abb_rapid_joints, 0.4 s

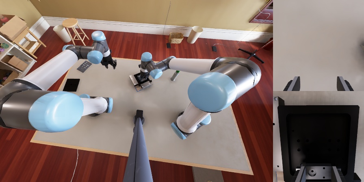R joints 37 16 114 130 90 4, 393 -3 80, 0 0 -100, 54 -84 0, 39. L joints -3 -19 127 108 90 -2, 401 301 200, 0 0 -100, 0 -100 0, 57. Camera -100 7 842, 42 5 -91, 12 -99 0
T_ROB_R: MoveAbsJ [36.8,15.9,114.0,129.7,89.8,3.8], vmax, fine, tool0;
T_ROB_R: g_MoveTo 39.1;
T_ROB_L: MoveAbsJ [-2.5,-18.5,127.1,108.1,89.9,-2.5], vmax, fine, tool0;
T_ROB_L: g_MoveTo 57.1;

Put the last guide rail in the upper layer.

T_ROB_R: MoveAbsJ [36.8,16.5,114.6,131.3,90.1,3.4], vmax, fine, tool0;
T_ROB_R: g_MoveTo 29.4;
